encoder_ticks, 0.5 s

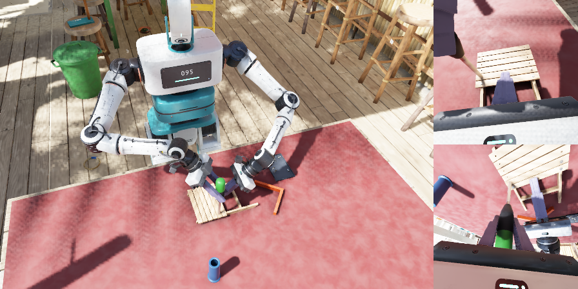R joints 74 31 -81 97 68 -53 13, 553 17 163, 37 52 -77, -82 58 0, 35. L joints 53 37 -74 85 102 -51 118, 476 28 40, 0 -72 -69, -100 0 -1, 0. Torso joints 367. Base. Camera 1231 -249 1186, -66 23 -72, 32 95 1
2887,2397,1121,3154,2822,1445,2197,35,2651,2472,1203,3014,3207,1473,3390,0,367,0,0,2048

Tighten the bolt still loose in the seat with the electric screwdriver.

2904,2460,1121,3265,2815,1422,2252,0,2648,2467,1195,3005,3199,1472,3390,4,367,0,0,2048
